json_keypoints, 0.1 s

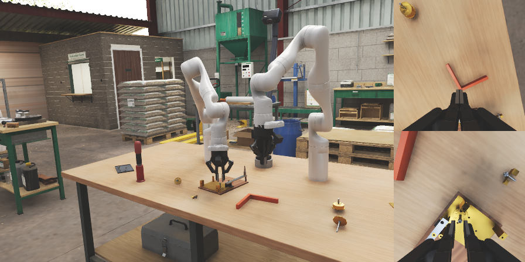R 446 12 830, 0 0 -100, 52 -85 0, 16. L 475 251 950, 0 0 -100, 94 -34 0, 0. Camera 1568 829 1297, -75 -63 -18, -64 77 -5
{"right": {"points": [446.4, 12.4, 950.3, 436.7, 27.1, 830.3, 455.3, -3.2, 830.3]}, "left": {"points": [475.0, 251.7, 1070.2, 484.6, 247.7, 950.2, 465.7, 254.5, 950.1]}}

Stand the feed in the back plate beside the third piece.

{"right": {"points": [447.5, 11.4, 975.3, 437.8, 26.1, 855.3, 456.3, -4.2, 855.3]}, "left": {"points": [475.0, 251.7, 1070.3, 484.8, 247.6, 950.3, 465.5, 254.5, 950.2]}}
